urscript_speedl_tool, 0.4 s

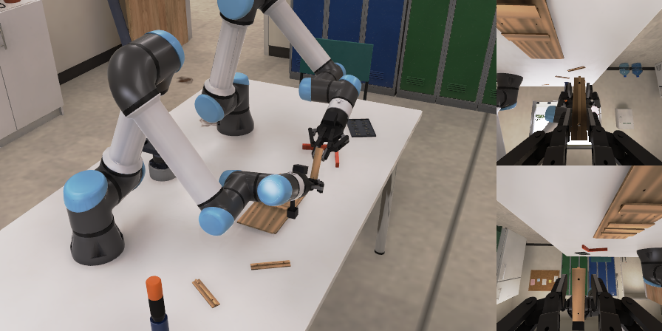R 163 867 1332, 41 43 80, -89 1 45, 36. L 205 816 1413, -41 42 -81, 89 0 -45, 22. Camera 1013, -1 52 85, 100 2 0

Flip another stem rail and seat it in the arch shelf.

speedl(in_tool([-0.055, -0.003, 0.007, 0.00, 0.00, 0.00]), a=5) # right
rq_move(166) # right
speedl(in_tool([0.000, 0.000, 0.000, 0.00, 0.00, 0.00]), a=5) # left
rq_move(205) # left
